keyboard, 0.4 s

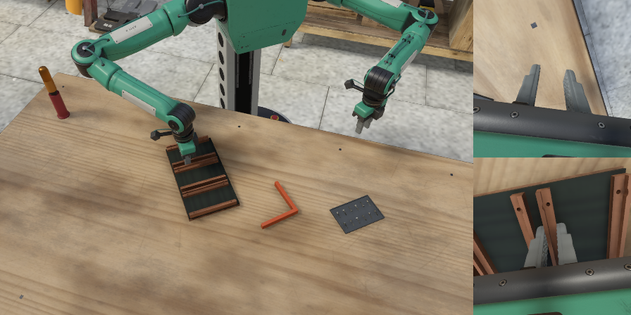R -170 1092 890, 0 100 -1, -35 0 94, 13. L 440 1000 963, 0 100 1, 78 -1 62, 31. Base. Camera 1122, 0 77 64, 100 0 0

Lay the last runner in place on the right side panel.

R> z11
